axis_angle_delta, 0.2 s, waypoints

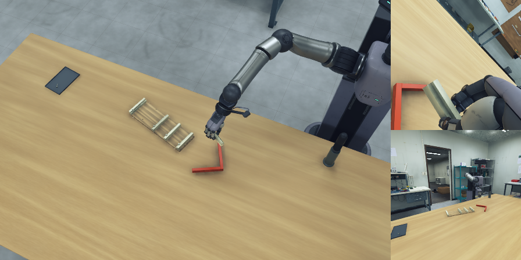R 541 -510 144, 1 0 -100, 95 -30 1, 11, tips 12 27 104, 17 51 105, 4 49 105, -10 46 102. Base. Camera 1336 -185 1552, -47 -25 -85, -45 89 -1

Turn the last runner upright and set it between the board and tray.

position: 0.0 0.0 0.0; rotation: -0.42 0.14 0.90 0.1; gripper: 0.0; thumb: -0.2 1.0 -0.3; index: 0.0 -0.5 -0.1; middle: 0.0 -0.2 -0.1; ring: 0.0 -0.2 -0.1
base: 0.0 -0.1 0.0
